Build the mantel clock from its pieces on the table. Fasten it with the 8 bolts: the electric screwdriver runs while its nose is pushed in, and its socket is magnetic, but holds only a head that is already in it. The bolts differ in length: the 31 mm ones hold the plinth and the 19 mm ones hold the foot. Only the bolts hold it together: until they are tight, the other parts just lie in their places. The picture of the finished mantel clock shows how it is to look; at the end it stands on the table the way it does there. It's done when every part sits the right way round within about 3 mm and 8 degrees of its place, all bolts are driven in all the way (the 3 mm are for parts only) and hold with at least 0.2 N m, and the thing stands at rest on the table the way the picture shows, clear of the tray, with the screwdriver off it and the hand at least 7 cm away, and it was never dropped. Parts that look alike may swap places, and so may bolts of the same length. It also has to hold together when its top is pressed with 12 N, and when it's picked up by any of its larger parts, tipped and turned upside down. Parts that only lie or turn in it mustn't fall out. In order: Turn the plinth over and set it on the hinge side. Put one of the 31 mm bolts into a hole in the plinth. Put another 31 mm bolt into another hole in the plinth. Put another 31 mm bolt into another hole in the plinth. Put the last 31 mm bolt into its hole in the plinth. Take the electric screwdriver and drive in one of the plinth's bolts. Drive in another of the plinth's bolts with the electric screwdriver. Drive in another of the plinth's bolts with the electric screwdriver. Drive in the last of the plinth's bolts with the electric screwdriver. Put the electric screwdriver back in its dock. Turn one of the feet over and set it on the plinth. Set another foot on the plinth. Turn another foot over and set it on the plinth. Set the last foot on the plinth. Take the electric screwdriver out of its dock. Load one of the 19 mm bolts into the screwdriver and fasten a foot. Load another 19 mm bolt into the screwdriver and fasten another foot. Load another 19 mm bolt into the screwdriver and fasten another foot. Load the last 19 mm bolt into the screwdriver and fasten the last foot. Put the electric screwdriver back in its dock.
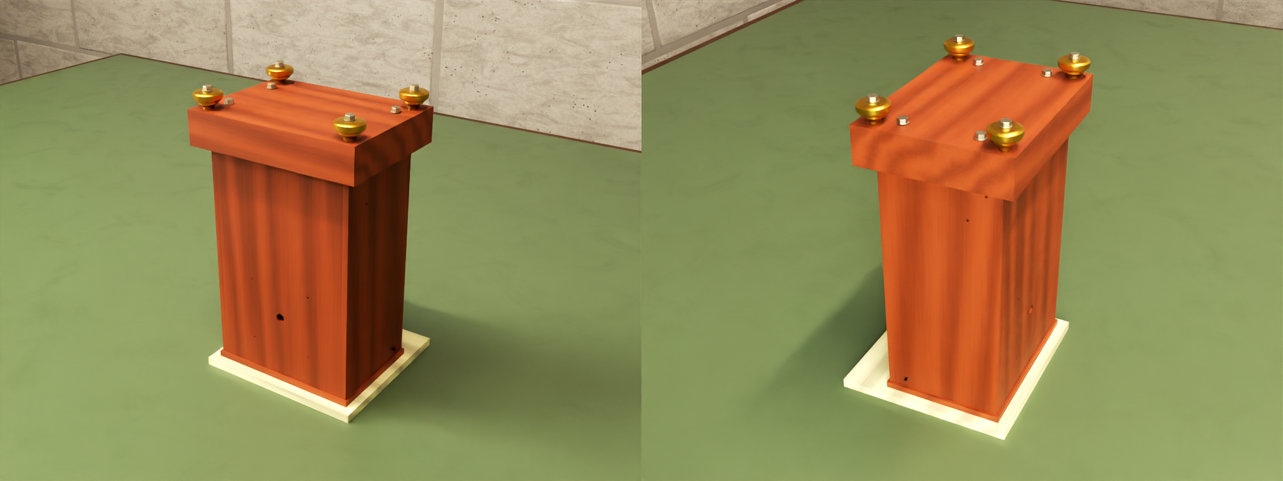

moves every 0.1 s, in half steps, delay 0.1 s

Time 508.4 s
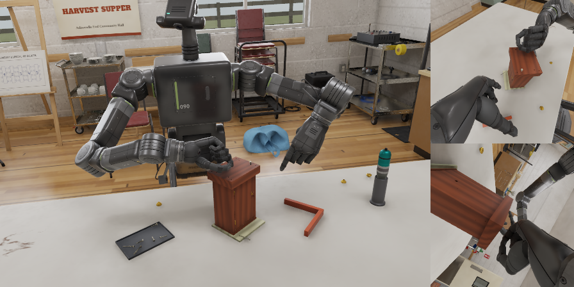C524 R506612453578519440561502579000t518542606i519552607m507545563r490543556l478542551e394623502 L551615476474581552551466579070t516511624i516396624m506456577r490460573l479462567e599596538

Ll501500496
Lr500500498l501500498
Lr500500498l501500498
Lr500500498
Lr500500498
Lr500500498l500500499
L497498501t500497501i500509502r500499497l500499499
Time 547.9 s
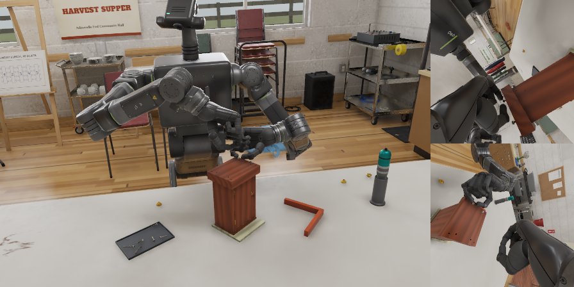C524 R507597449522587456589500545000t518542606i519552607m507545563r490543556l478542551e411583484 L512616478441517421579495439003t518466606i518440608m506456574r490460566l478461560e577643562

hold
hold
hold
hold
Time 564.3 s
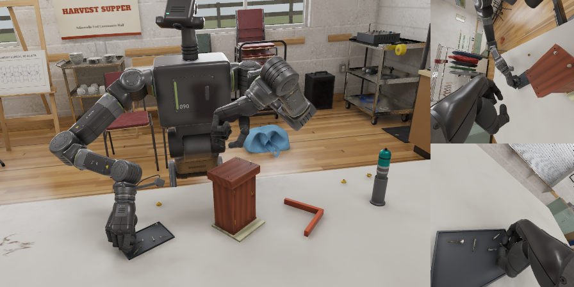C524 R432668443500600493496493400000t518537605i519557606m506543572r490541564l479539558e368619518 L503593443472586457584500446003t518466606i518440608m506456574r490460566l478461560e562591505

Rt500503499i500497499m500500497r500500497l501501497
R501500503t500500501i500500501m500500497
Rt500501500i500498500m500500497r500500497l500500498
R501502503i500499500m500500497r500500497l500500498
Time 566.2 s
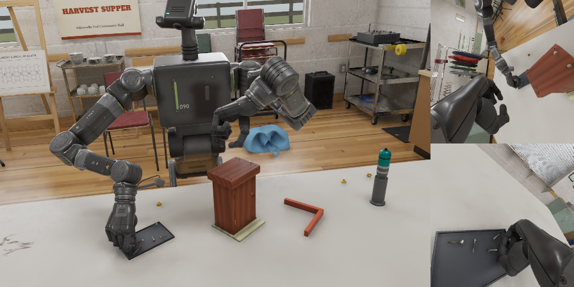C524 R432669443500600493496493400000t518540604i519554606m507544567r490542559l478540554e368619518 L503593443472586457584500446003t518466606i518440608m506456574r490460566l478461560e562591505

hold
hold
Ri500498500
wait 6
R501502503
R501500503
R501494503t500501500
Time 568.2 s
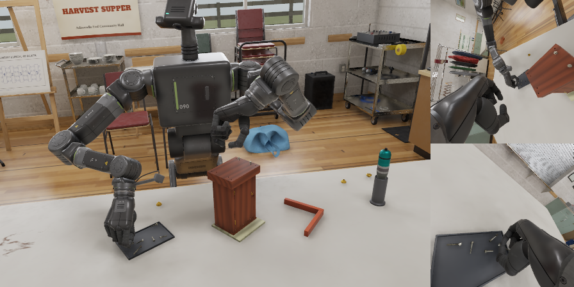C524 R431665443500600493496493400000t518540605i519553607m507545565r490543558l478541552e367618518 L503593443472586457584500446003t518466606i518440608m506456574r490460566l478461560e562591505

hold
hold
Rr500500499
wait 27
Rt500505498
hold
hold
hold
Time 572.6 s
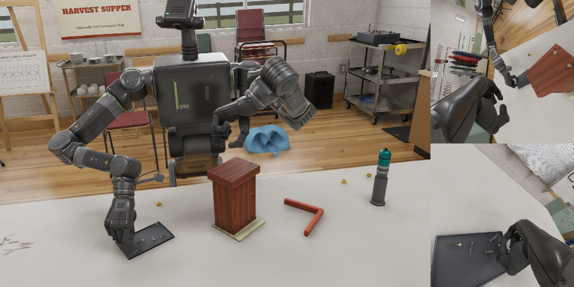C524 R432664443500600493496493400000t518541606i519553607m507545563r490543556l478542551e367617517 L503593443472586457584500446003t518466606i518440608m506456574r490460566l478461560e562591505

R493482535500516500500
R489490553500524500500
R488500559500528500500
R488508559502530501500
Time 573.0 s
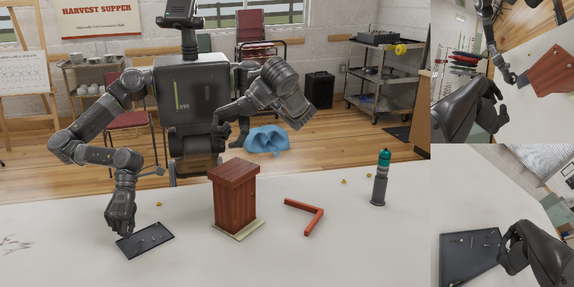C524 R430661450500600492485492401000t518541606i519553607m507545563r490543556l478542551e366618520 L503593443472586457584500446003t518466606i518440608m506456574r490460566l478461560e562591505

R490518555502528501500e501514512
R492524547500524500500
R493524530500516500500
R497522514
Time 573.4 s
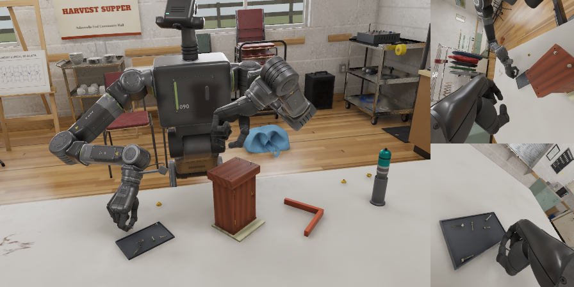C524 R427664461498600493465493407000t518541606i519553607m507545563r490543556l478542551e365621523 L503593443472586457584500446003t518466606i518440608m506456574r490460566l478461560e562591505

R499516506501502503500
R501508503
hold
R502498501500500500500
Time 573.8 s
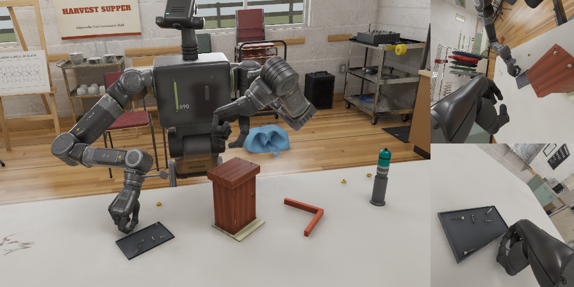C524 R427668463497600493462493408000t518541606i519553607m507545563r490543556l478542551e366623524 L503593443472586457584500446003t518466606i518440608m506456574r490460566l478461560e562591505

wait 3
Rt500502499i500497498
Rt500499500i500501500
hold
Rt500498500i500502500
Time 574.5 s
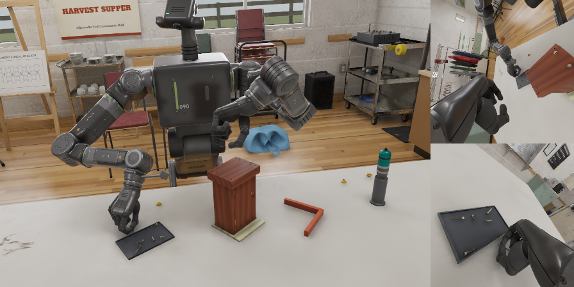C524 R427668463497600493462493408000t518540606i519553607m507545563r490543556l478542551e366623524 L503593443472586457584500446003t518466606i518440608m506456574r490460566l478461560e562591505

Rt500496500i499504500m500500502r500499501l500499501
Rt500494500i499506500m500499506r500497503l500500503
Rr500498506l500499504
Rt500496501i500503501m500500506r500499504l501497504
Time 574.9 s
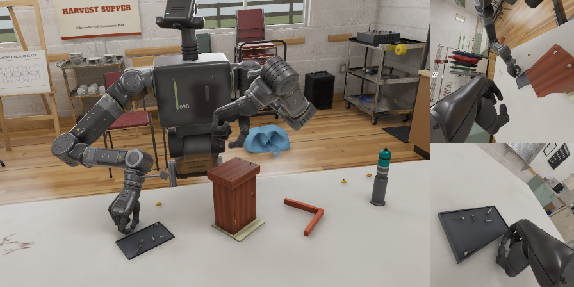C524 R427668463497600493462493408000t518537605i518558607m507544565r490541557l478541552e366623524 L503593443472586457584500446003t518466606i518440608m506456574r490460566l478461560e562591505

Rm500500502r500500503l501498505
Rm500500502r500500502l500500503
Ri500501500m500500504r500500502l500500503
Rr500500502
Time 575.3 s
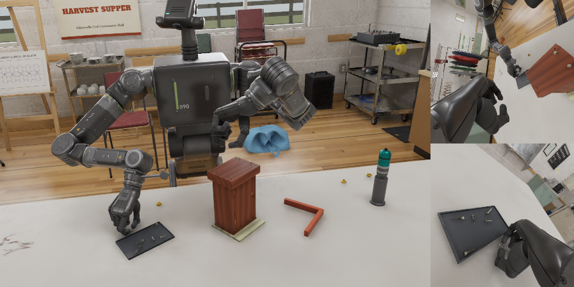C524 R427668463497600493462493408004t518533606i518561608m507544570r490540562l479539558e366623524 L503593443472586457584500446003t518466606i518440608m506456574r490460566l478461560e562591505

Rr500500502
Rr500500502
Rr500500502
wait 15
R501494503
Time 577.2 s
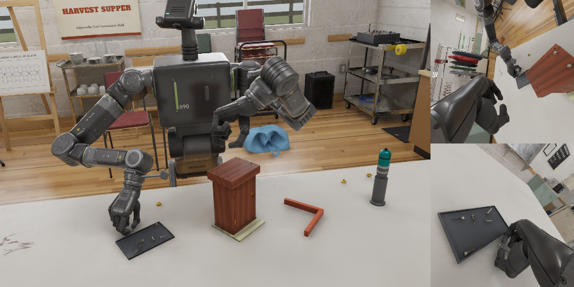C524 R427668463497600493462493408005t518532606i518562608m507544574r490540566l479539559e366623524 L503593443472586457584500446003t518466606i518440608m506456574r490460566l478461560e562591505

R501488503
R500478500500496500500
R500468500500488500500
R502470501500470500500
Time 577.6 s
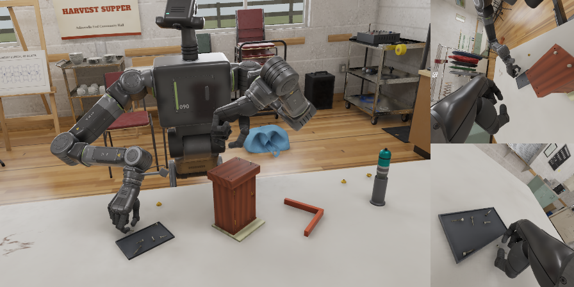C524 R427664462498600493466493406005t518532606i518562608m507544574r490540566l479539559e364621524 L503593443472586457584500446003t518466606i518440608m506456574r490460566l478461560e562591505

R502480501500452500500
R502488501500442500500
R502490501498440499500
R504492500498440499500
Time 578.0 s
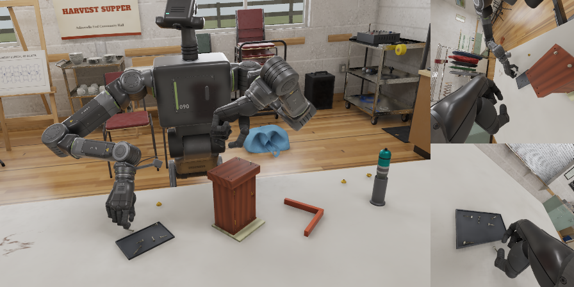C524 R427661462500600493504493400005t518532606i518562608m507544574r490540566l479539559e356612529 L502593443472586457584500446003t518466606i518440608m506456574r490460566l478461560e562591505

R504492500501440498500
R504492500501440498500e475452510
R503494499500440500500i500499500
R503494499500440500500
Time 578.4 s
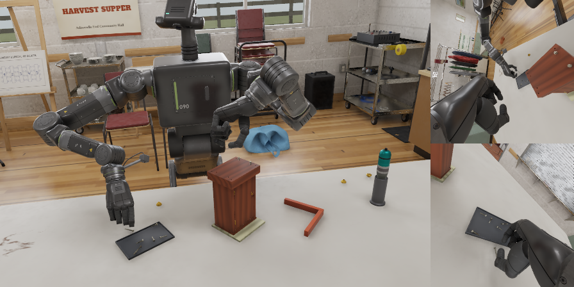C524 R428661462503600494542493410005t518532606i518562608m507544574r490540566l479539559e351604531 L503593443472586457584500446003t518466606i518440608m506456574r490460566l478461560e562591505

R503494499501440498500
R504492497501440498500
R504492497498442499500
R505494498498440499500
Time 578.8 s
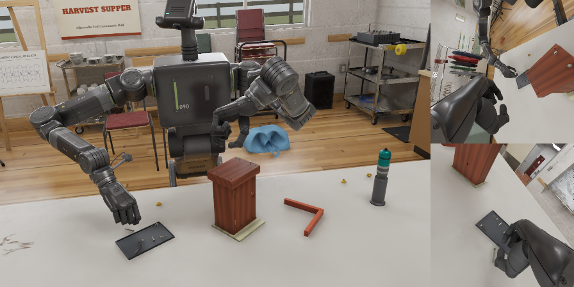C524 R429660462505600496577494436005t518532606i518561608m507544574r490540566l479539559e350599530 L502593443472586457584500446003t518466606i518440608m506456574r490460566l478461560e562591505

R504494500500440500500
R507492499500438500500
R507492499500440500500t500501500
R507494499500440500500
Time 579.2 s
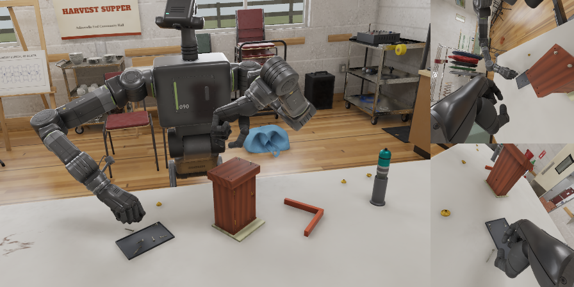C524 R429659461507600498597493476005t518532606i518561608m507544574r490540566l479539559e353600525 L502593443472586457584500446003t518466606i518440608m506456574r490460566l478461560e562591505

R504496500500440500500
R505494498500440500500
R505494498500440500500
R508496497499440502500e549504449
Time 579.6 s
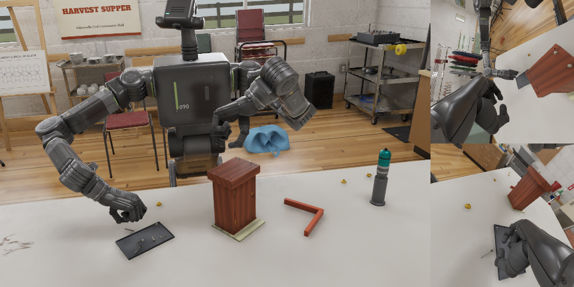C524 R430658461507600502596492525004t518533607i518561608m507544574r490540566l479539559e363605514 L503593443472586457584500446003t518466606i518440608m506456574r490460566l478461560e562591505

R508496497499440502500
R506494496500442500500
R505498498502442501500
R505500498499440502500
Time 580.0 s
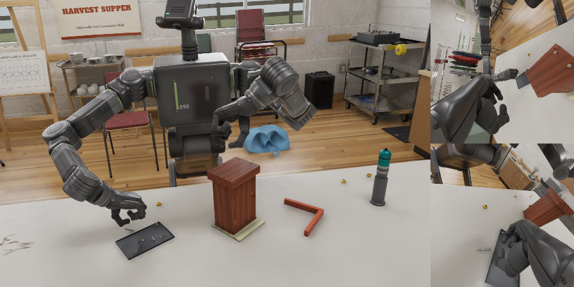C524 R431658460506600504580492560004t518533607i518561608m507544574r490540566l479539559e371605506 L503593443472586457584500446003t518466606i518440608m506456574r490460566l478461560e562591505

R504504500499440502500
R500512504499456502500
R494520508499476502500
R491520509499490502500
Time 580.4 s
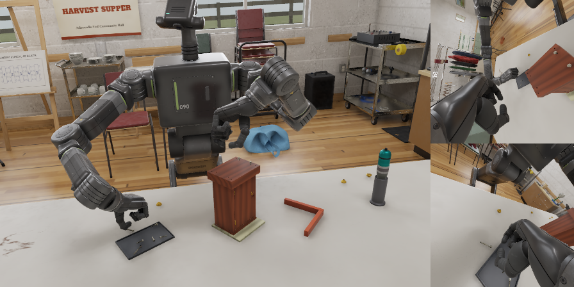C524 R431661460504600506552493585004t518533607i518561608m507544574r490540566l479539559e381605499 L503593443472586457584500446003t518466606i518440608m506456574r490460566l478461560e562591505

R495512506e503498499
R498504504500500500500
hold
hold
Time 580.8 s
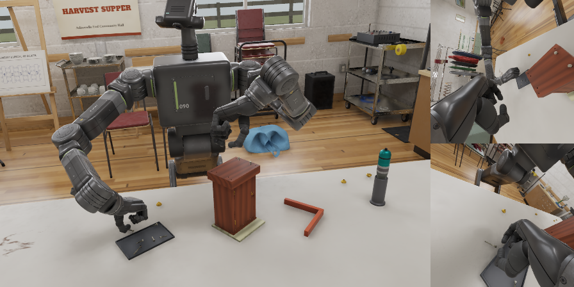C524 R430663461503600506550493586004t518533607i518561608m507544574r490540566l479539559e381605499 L503592443472586457584500446003t518466606i518440608m506456574r490460566l478461560e562591505

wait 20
R501498503
R500500504
R497504505
R493510510500502500500
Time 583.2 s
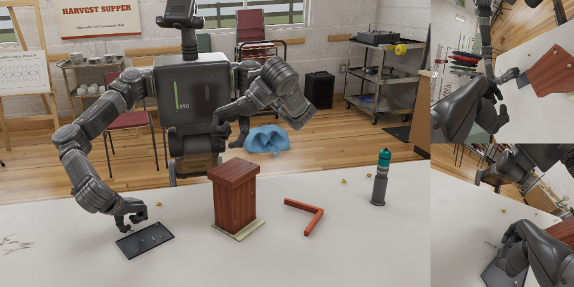C524 R430663461503600506550493586004t518533607i518561608m507544574r490540566l479539559e381605499 L503593443472586457584500446003t518466606i518440608m506456574r490460566l478461560e562591505

R489514512
R490518511499502502500
R494518508
R497512505
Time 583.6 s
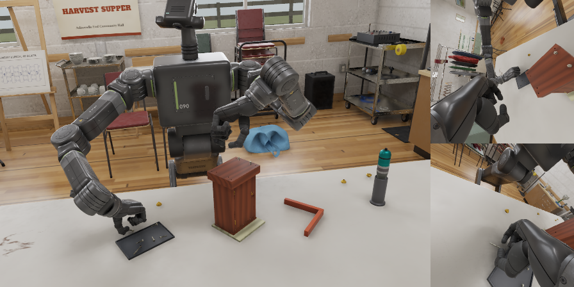C524 R428667463503600506552493585004t518533607i518561608m507544574r490540566l479539559e379607501 L502593443472586457584500446003t518466606i518440608m506456574r490460566l478461560e562591505

R501504503
R502500501
hold
R501498503
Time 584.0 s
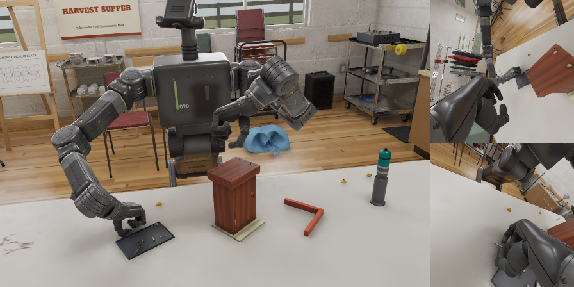C524 R427668463503600506552494585004t518533607i518561608m507544574r490540566l479539559e379608501 L503593443472586457584500446003t518466606i518440608m506456574r490460566l478461560e562591505

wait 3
R502500501
R502502501
hold
R501500503
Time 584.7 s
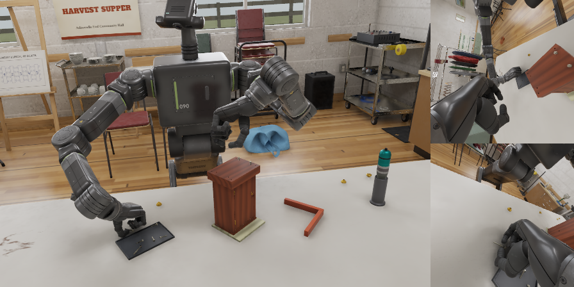C524 R427669463503600506552494585004t518534606i518561608m507544574r490540566l479539559e380608501 L503593443472586457584500446003t518466606i518440608m506456574r490460566l478461560e562591505

Rt499500500
R501502503
hold
Ri500499499
Rt500502499i500497498m500500499r500500499
R501502503t500505498i500495497m500500497r500500497l501500498
Rt501506498i501495498
Ri501496499m500500497r500500497l501500497
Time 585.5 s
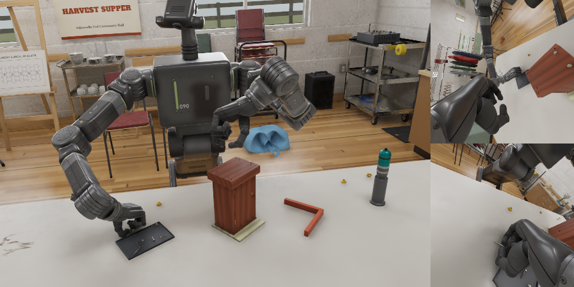C524 R427669463503600506552494585000t518537604i519557606m507544572r490540564l479539558e380608501 L503593443472586457584500446003t518466606i518440608m506456574r490460566l478461560e562591505

R503500504m500500497r500500497
Rm500500497r500500497l500500498
R502500501m500500497r500500497l500500498
Rt500501500i500499500m500500497r500500497l500500498
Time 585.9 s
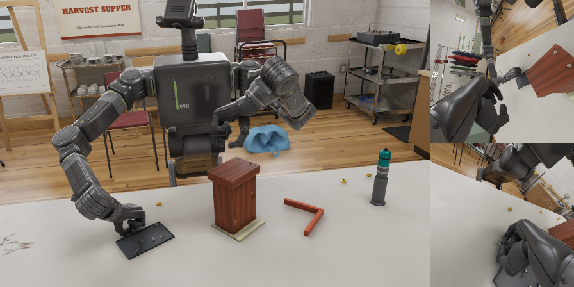C524 R427670463503600506552494585000t519540603i520554605m507544568r490540561l479539555e380608501 L503593443472586457584500446003t518466606i518440608m506456574r490460566l478461560e562591505

Ri500498501m500500497l500501498
R502502501t500502500i500498500m500500497r500501498l500501498
Ri500497500m500501498
Rt500501501i500499501r499502499l500501499
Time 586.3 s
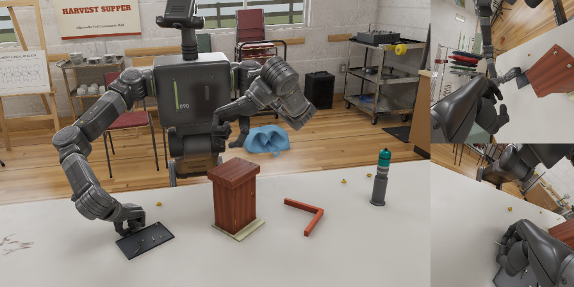C524 R427670463503600506552493585000t519540604i519554605m507544564r491541558l479540553e380608501 L503592443472586457584500446003t518466606i518440608m506456574r490460566l478461560e562591505

Rm500500501r499501500l500501500
R502502501m500499502r499501501l500500501
Rt499501500r500500502
Ri500498500m500500502
R501502503
Rl501500501
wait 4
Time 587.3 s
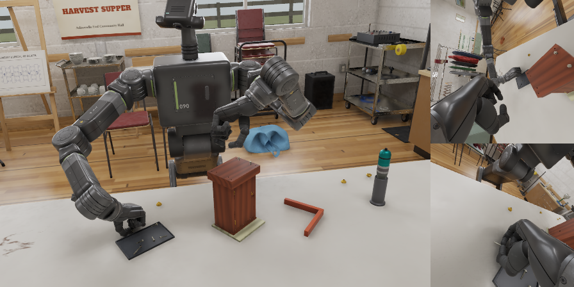C524 R427669463503600506552493585000t518540604i519554606m507544567r490542559l479540554e380608501 L503593443472586457584500446003t518466606i518440608m506456574r490460566l478461560e562591505

hold
Rt500502500
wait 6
R502500501
R500498500
R502492501
R501482503
R501476503t501503499i501497498
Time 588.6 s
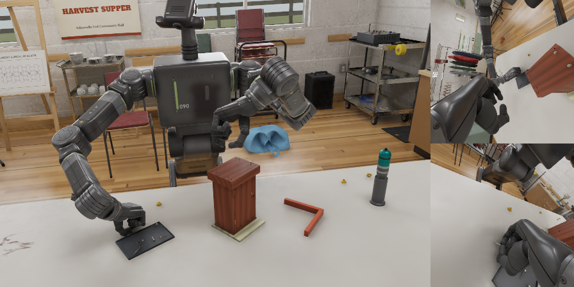C524 R427668463503600506552493585000t518540605i519554607m507544567r490542559l479540554e379608501 L503593443472586457584500446003t518466606i518440608m506456574r490460566l478461560e562591505

R499480502m500500499r500500499l500500499
R499488502501500498500t501504498i501496498
Ri500495498m500500498r500501498l500501498
R502496501t500505498m500501498r500501498
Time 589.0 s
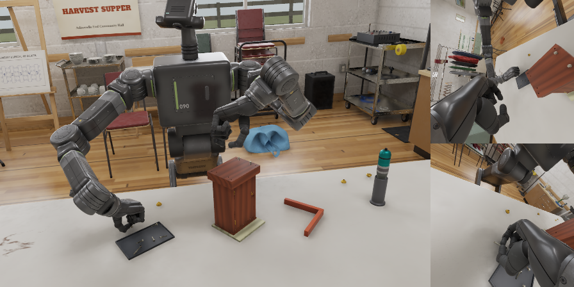C524 R427665463504600506552493585000t518540605i520553607m507544566r490542559l479540553e379607501 L503592443472586457584500446003t518466606i518440608m506456574r490460566l478461560e562591505

Rt501505498m500501498r500501498
Rm500501498l500501499
Rr500501499
hold
hold
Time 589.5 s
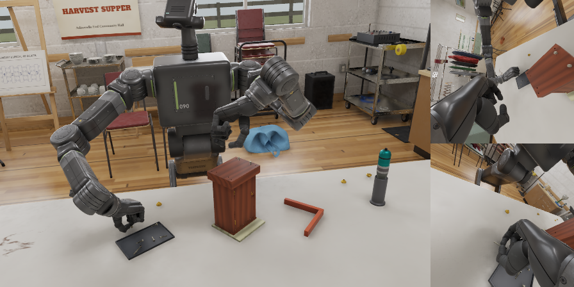C524 R427665463504600506552493585000t518540606i519553607m507545563r490543556l478542551e379607501 L503593443472586457584500446003t518466606i518440608m506456574r490460566l478461560e562591505

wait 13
R501494503
R501490503
R502478505498500499500
R504464509496502495500
R514446521493502492500
